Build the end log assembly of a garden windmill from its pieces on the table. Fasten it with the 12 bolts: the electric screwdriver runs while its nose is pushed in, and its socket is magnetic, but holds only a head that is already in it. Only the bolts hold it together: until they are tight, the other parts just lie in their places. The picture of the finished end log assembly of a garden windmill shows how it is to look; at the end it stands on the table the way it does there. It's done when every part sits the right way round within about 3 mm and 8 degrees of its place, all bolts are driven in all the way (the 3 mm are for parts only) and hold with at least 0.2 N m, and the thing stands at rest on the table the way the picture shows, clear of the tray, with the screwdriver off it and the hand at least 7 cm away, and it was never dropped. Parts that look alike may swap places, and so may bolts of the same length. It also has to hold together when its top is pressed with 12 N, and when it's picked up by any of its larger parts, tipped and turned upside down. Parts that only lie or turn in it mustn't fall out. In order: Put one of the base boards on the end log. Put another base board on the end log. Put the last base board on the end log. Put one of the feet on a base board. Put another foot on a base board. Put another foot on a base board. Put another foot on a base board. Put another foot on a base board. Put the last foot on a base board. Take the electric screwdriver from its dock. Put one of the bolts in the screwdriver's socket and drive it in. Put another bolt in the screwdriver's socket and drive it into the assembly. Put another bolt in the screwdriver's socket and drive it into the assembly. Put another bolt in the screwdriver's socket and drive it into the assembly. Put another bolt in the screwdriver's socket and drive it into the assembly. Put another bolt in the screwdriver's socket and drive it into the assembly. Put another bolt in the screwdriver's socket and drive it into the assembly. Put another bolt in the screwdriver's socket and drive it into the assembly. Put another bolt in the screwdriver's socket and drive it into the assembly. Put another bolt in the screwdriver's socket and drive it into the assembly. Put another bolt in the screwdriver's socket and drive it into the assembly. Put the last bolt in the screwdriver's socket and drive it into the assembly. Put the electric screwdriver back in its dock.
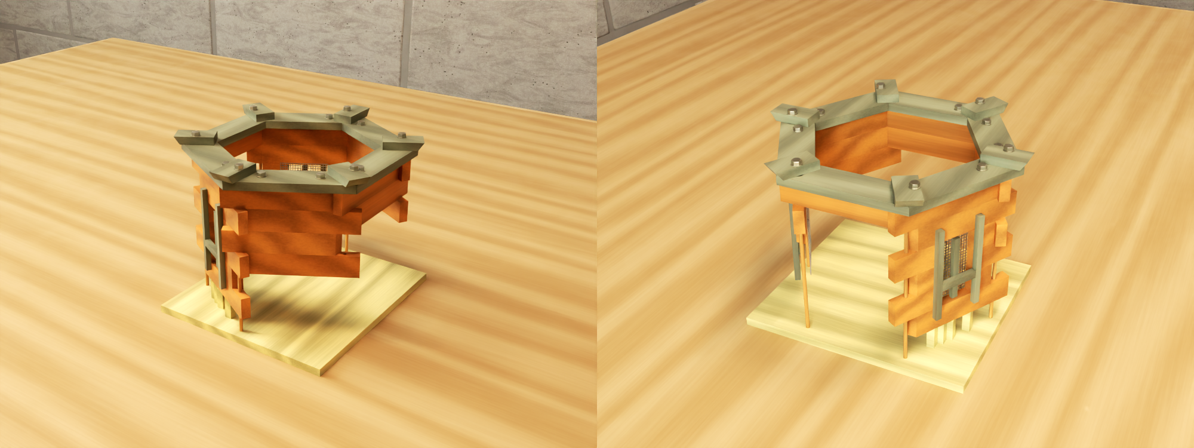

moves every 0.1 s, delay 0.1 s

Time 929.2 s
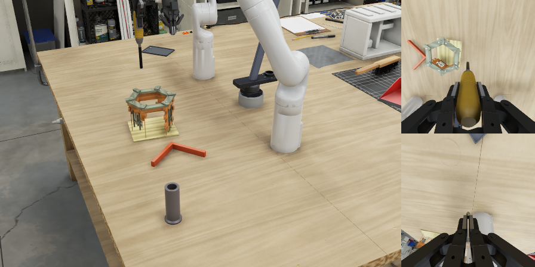C530 R468666766511590457586514550002e498536765 L446615634499600500460500592030e517547602

R504485465490476509500
R502488463490476510500e506498494
R501490462490476511500
R501491461489476511500
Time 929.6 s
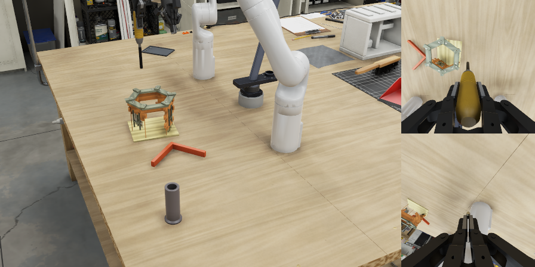C530 R470660751516585450559532574002e501534760 L446615634499600500460500592030e517547602

R500492461488477512500
R498494461488477512500
R496497462488478512500
R494498462488478513500
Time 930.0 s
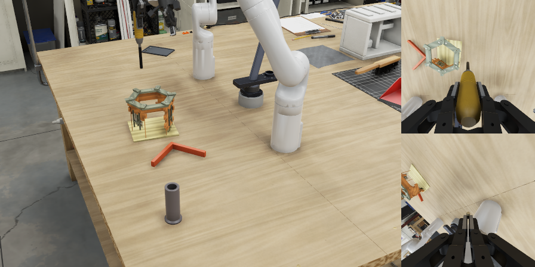C530 R470657734520580444523552582002e501534759 L446615634499600500460500592030e517547602

R493499462487479514500e492509523
R493500463487479514500
R492501464487480514500
R489503464487480515500
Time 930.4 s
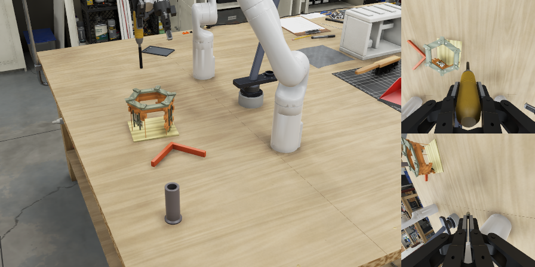C530 R467657718525574438486567573002e497537768 L446615634499600500460500592030e517547602

R487505463486481515500
R487505463486481515500e466528538
R487505463486481516500
R485505463486482517500
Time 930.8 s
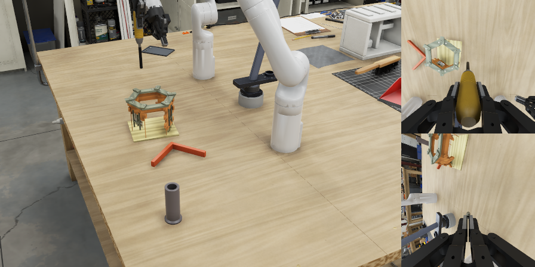C530 R462658703530567432452572550002e484546782 L446615634499600500460500592030e517547602

R485506463485483517500
R484507464485484517500
R484508464485484517500
R485508464485484518500
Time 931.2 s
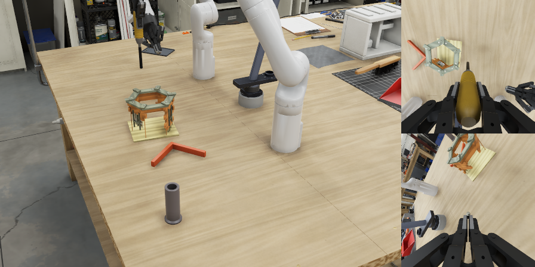C530 R456661687533560427426564519002e464561793 L446615634499600500460500592030e517547602

R486508463484485518500
R485508464484485518500
R486508465484486518500
R486507465484487519500
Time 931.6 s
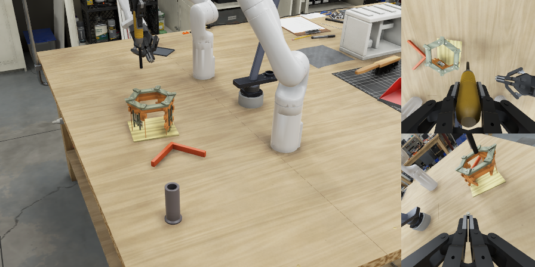C530 R449664671537552423411543486002e443581796 L446615634499600500460500592030e517547602

R486506466485487519500
R485506466486489517500
R488506465487491514500
R490504464491494510500
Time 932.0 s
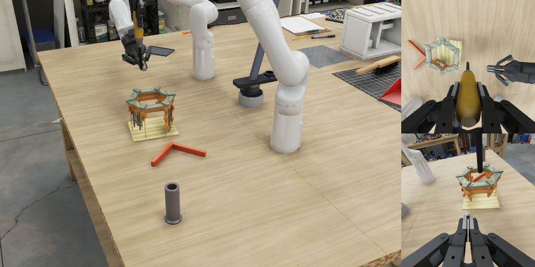C530 R444666658539545420408516464002e427599791 L446615634499600500460500592030e517547602

R495500465495497506500
R501494469
R506491476
R506492484
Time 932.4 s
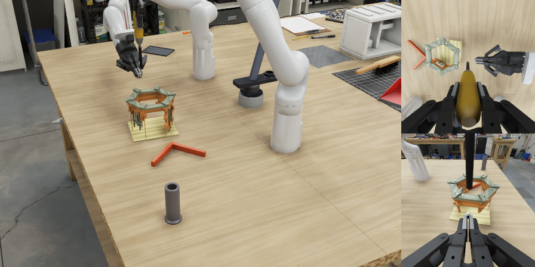C530 R441667642541541418411500455002e416607781 L446615634499600500460500592030e517547602

R504495491
R502498496500500500500
hold
hold
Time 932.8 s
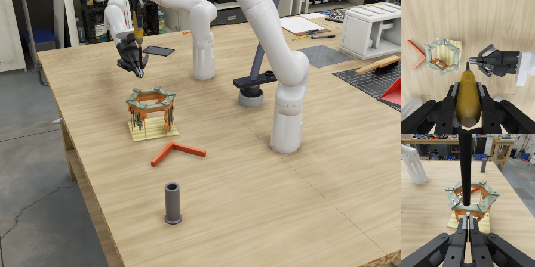C530 R443664637540541418410500455002e414604776 L446615634499600500460500592030e517547602

hold
hold
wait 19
L500501501500505500500
L498504502500513500500
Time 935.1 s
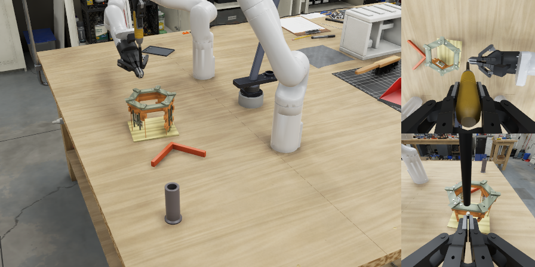C530 R443664637540541418410500456002e414604776 L446615634499600500461500592030e517547602

L497506501500519500500
L497506500500521500500
L499505500500521500500
R500499500 L500505501500521500500
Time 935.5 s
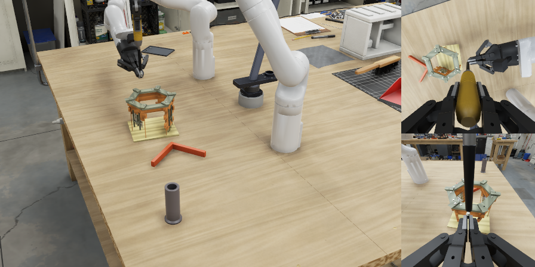C530 R443664637540541418410500456002e414604776 L445618634499600500488500599030e516547601

L501503500500517500500
hold
L500499500
hold
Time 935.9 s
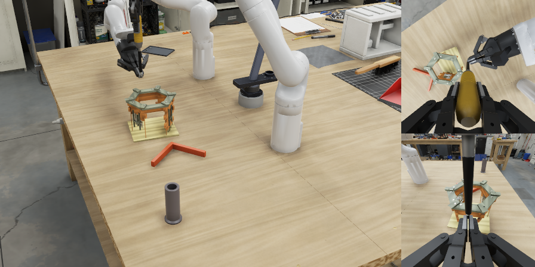C530 R443664637540541418410500456002e414604776 L445619634500600500507500600030e515547600

hold
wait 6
L500499499500501500500
hold
hold
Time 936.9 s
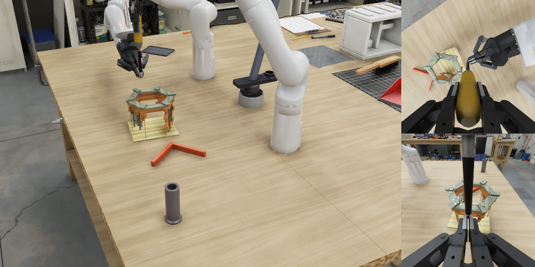C530 R443664637540541418410500456002e414604776 L445619635500600500507500600030e515547600

hold
hold
L500499500501500500500
L499499499501500499500
hold
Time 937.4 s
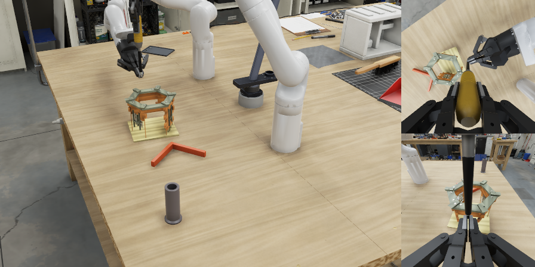C530 R443664637540541418410500456002e414604776 L445619634500600501507499600030e515547600

hold
hold
hold
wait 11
L500501500
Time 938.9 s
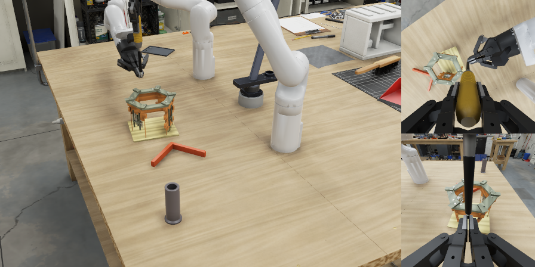C530 R443664637540541418410500456002e414604776 L445619634501600501507499600030e515548600

L500504500
L500504500
hold
hold
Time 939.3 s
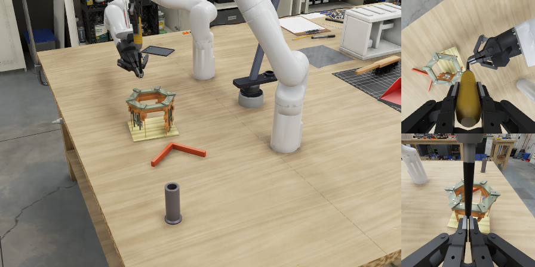C530 R443664637540541418410500456002e414604776 L445621634501600501507499600030e515548600

L500501500
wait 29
R500500500500500500503
hold
R500502500 L500500500
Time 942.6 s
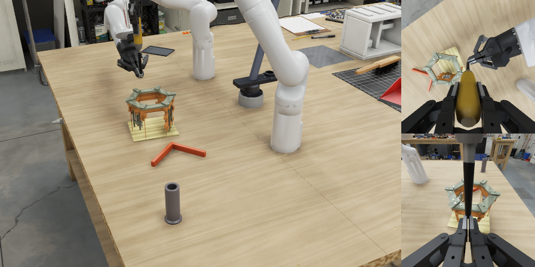C530 R443664637540542418410500456006e414604776 L445621634501600501507499600030e515548599

R500508500
R500510500 L502498498500496501500
L507498494500489501500
R500501500 L515497488500484500500
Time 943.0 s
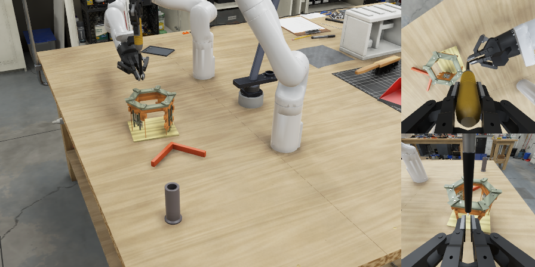C530 R443667637540541418410500455008e413606776 L445621633500600501503499600030e515547599

L524495482500483500500
R501500498 L531495476500482500500
R503500494 L536497472500482500500
R506500488 L538501471500482500500
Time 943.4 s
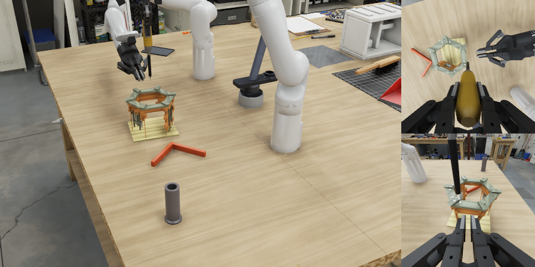C530 R443667636540541418410500456008e413606776 L456620625500600501477499597030e526540595

R509500482 L536501474500482500500
R512501478 L531502479499483499500
R513501477 L524505485499483499500
R511501480 L516507490499482500500
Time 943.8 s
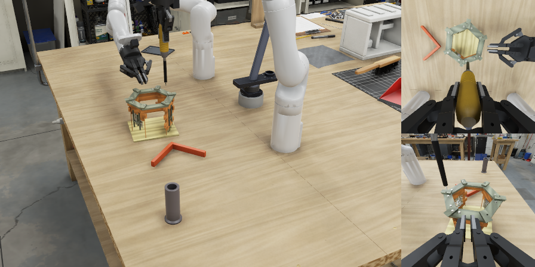C530 R447667629541541418411500455008e410606768 L469621616499600501455499590030e543533587

R507502486 L509505494500482500500
R503503492 L505502497500487499500
R501503497 L502500498500494499500
R500502499
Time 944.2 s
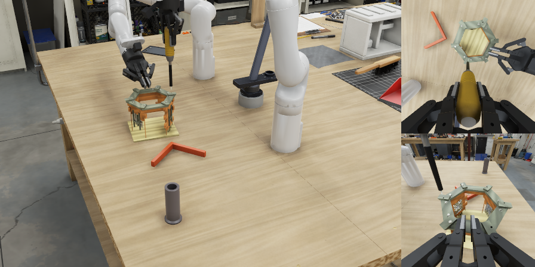C530 R450668623540541419411500455008e407606761 L474624613499600501435499576030e547531586

hold
hold
hold
hold
hold
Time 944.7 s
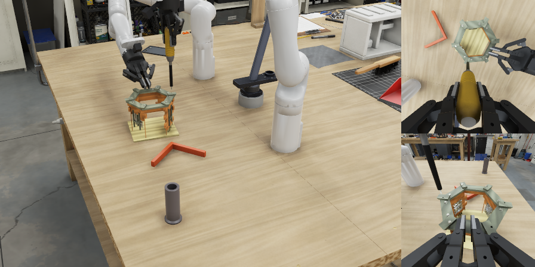C530 R450669623540541418410500456008e406606760 L474624612500600501434499575030e547531586

hold
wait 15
L500500500
L500501500
L500503500
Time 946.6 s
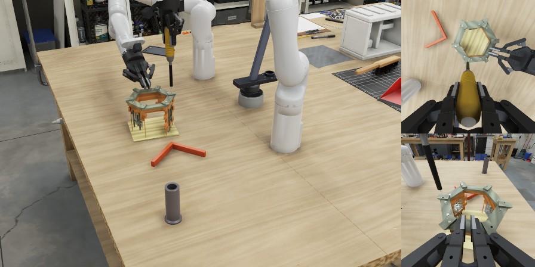C530 R450669623540541418410500456008e406606760 L474624613500600501434499576030e547531586

L500504500
L500504500
L500503501
hold
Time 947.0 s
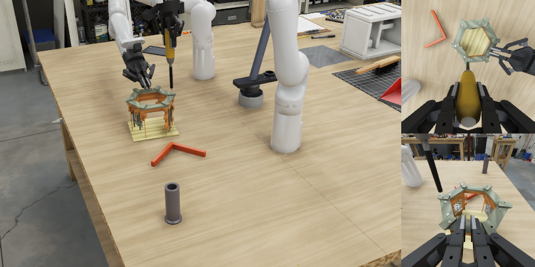C530 R450669623540541418410500456008e406606760 L474626612500600501434499576030e547532586

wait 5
L500500500
hold
hold
hold
hold
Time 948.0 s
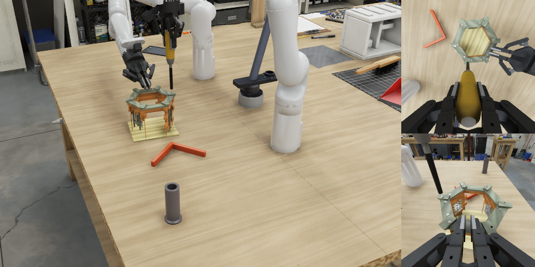C530 R450669623540541418410500456008e406606760 L474626613500600501434499576030e547532586

hold
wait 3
L500499499
L499499499
L499499499500500499500
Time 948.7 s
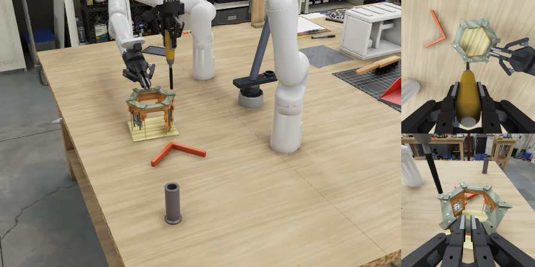C530 R450669623540541418410500456008e406606760 L474626613500600501435499576030e547532586

hold
hold
hold
hold
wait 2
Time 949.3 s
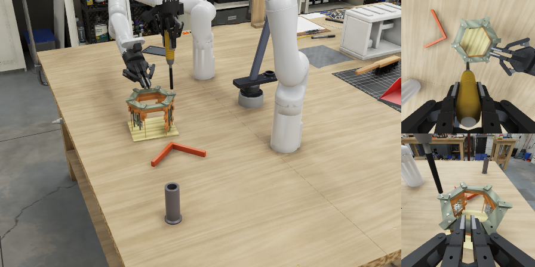C530 R450669623540541418410500456008e406606760 L473626612501600501435500576030e546532586

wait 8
L499499500
hold
L498500500
hold
hold
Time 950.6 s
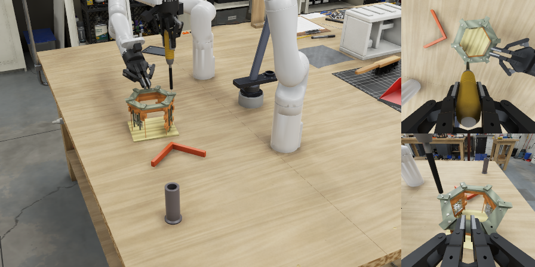C530 R450669623540541418410500456008e406606760 L473626612500600501435500576030e546532587

hold
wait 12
L499501500
L499502500
L499502500
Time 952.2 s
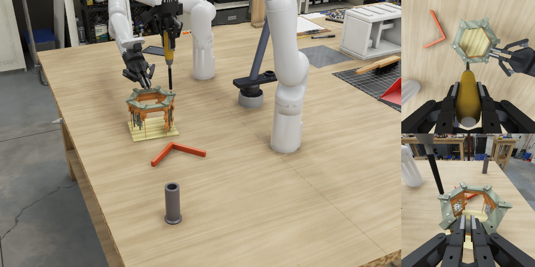C530 R450669623540541418410500456008e406606760 L473627613500600501435500576030e545532587

L500502500
L501501501
L500500500
hold
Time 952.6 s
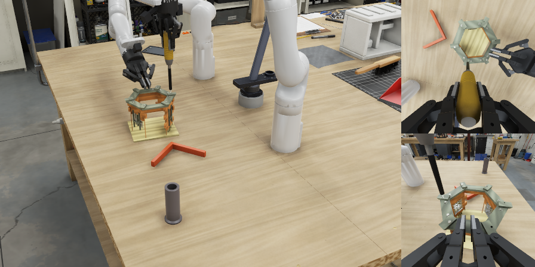C530 R450669623540541418410500456008e406606760 L472627613500600501434500576030e545532587

hold
hold
hold
hold
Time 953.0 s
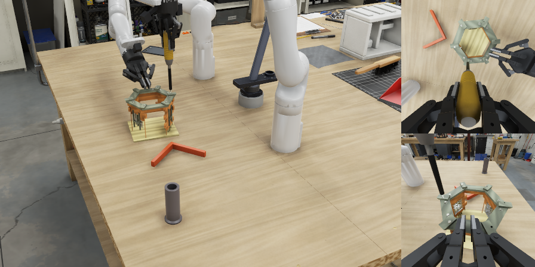C530 R450669623540541418410500456008e406606760 L472627613501600501435500576030e545532587

hold
hold
hold
hold
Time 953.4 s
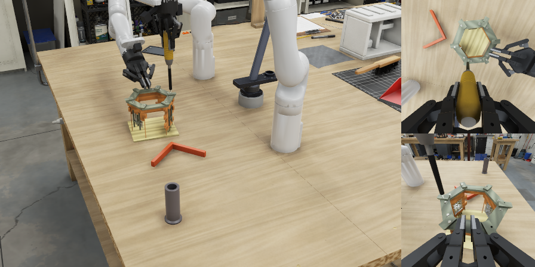C530 R450669623540541418410500456008e406606760 L472627613501600501435500576030e545532587

hold
hold
hold
hold
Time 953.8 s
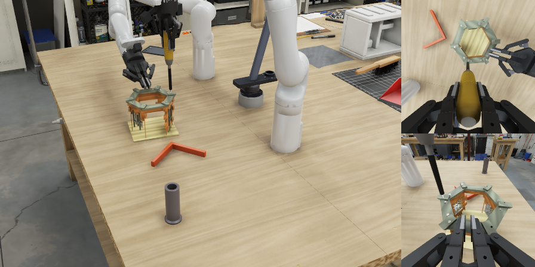C530 R450669623540541418410500456008e406606760 L472627613501600501435500576030e545532587

hold
hold
hold
hold
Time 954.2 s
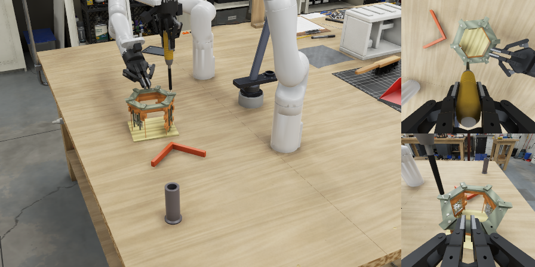C530 R450669623540541418410500456008e406606760 L472627613501600501435500576030e545532587

L501499500
L502496501
L503494501
L501492502
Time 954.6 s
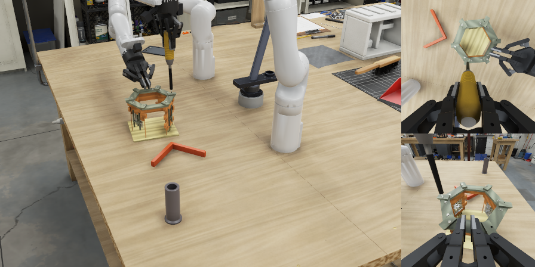C530 R450669623540541418410500456008e406606760 L473627613501600500434500576030e545532587

L500494501
L500496500
hold
hold
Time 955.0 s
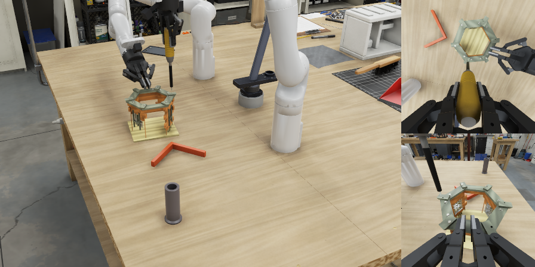C530 R450669623540541418410500456008e406606760 L473624613500600501435500576030e546532587

hold
hold
hold
hold
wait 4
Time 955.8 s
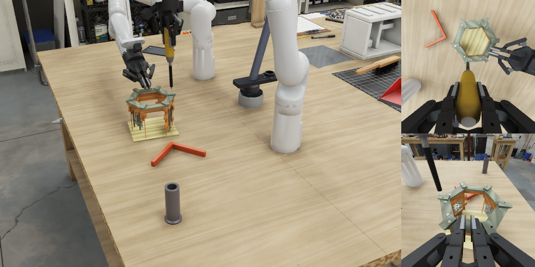C530 R450669623540541418410500456008e406606760 L473624613500600501435500576030e546532586

hold
hold
hold
hold
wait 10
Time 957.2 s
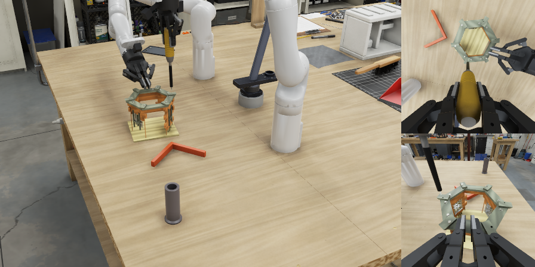C530 R450669623540541418410500456008e406606760 L473624613500600501435500576030e546532586

hold
hold
hold
hold
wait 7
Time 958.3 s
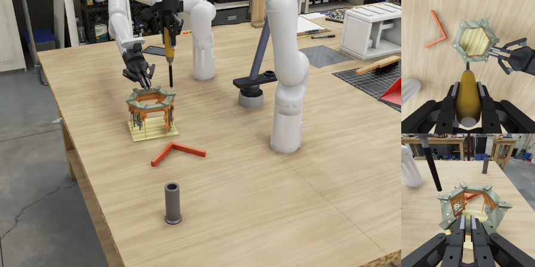C530 R450669623540541418410500456008e406606760 L473624613500600501435500576030e546532586

hold
hold
hold
hold
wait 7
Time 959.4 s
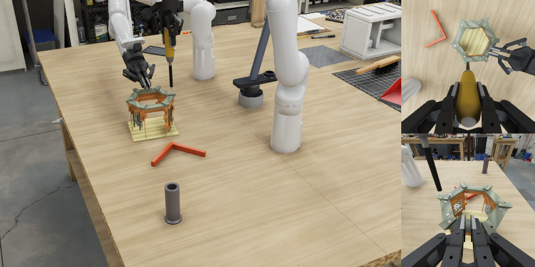C530 R450669623540541418410500456008e406606760 L473624613500600501435500576030e546532586

L499502499
L499505498501500500500
L499506497
hold
hold
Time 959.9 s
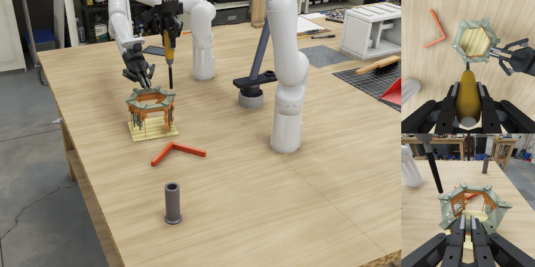C530 R450669623540541418410500456008e406606760 L473626612501600501434499576030e546532586

hold
hold
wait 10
L500499501
L499499502500500499500
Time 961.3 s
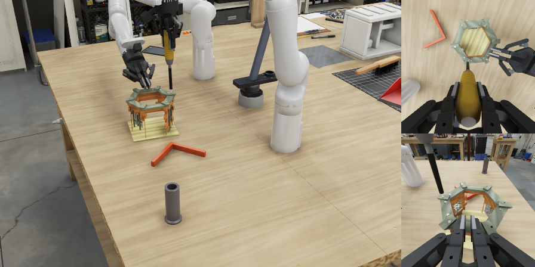C530 R450669623540541418410500456008e406606760 L473626612500600501435499576030e546532586

L499500502499500499500
hold
hold
L500499500
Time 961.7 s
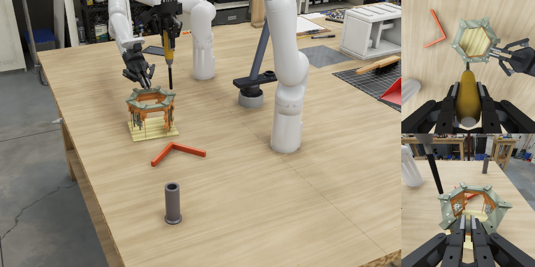C530 R450669623540541418410500456008e406606760 L473626613501600501435500576030e544532587

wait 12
L501500501
L502500501499500501500
hold
hold
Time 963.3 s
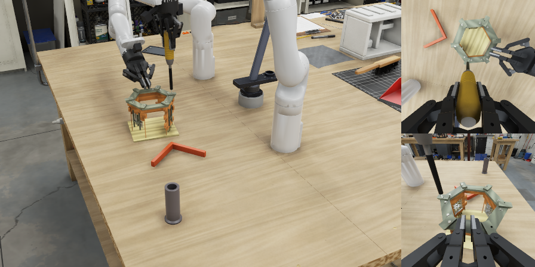C530 R450669623540541418410500456008e406606760 L473627613501600500435501576030e545532587

hold
L500499500
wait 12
L501498499501500501500
hold
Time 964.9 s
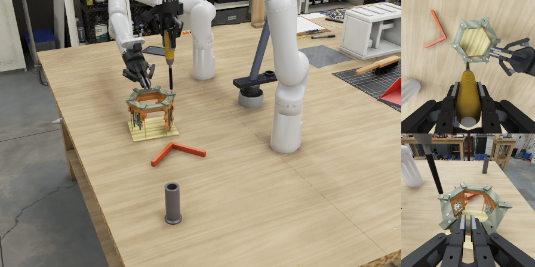C530 R450669623540541418410500456008e406606760 L473627613500600500434501576030e545532587

hold
hold
hold
hold
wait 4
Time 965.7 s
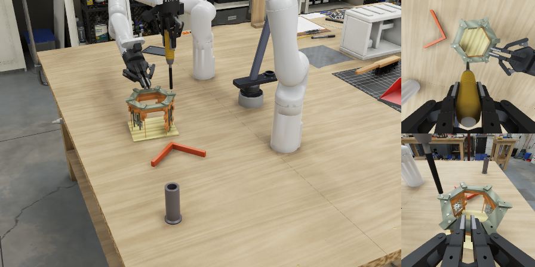C530 R450669623540541418410500456008e406606760 L473626613500600501434499576030e546532586

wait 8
L500499499
hold
hold
hold
